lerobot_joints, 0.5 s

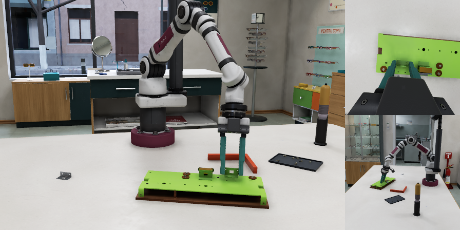R joints -19 47 90 -32 36 49, 497 122 55, 28 -11 -95, -36 -93 0, 35. Camera 1318 -231 385, -95 22 -20, 23 97 1
{"j1.pos": -19.2, "j2.pos": 47.3, "j3.pos": 89.7, "j4.pos": -31.5, "j5.pos": 36.5, "j6.pos": 48.9, "grip.pos": 44}

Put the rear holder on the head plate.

{"j1.pos": -19.0, "j2.pos": 47.9, "j3.pos": 89.7, "j4.pos": -31.6, "j5.pos": 35.7, "j6.pos": 49.3, "grip.pos": 31}
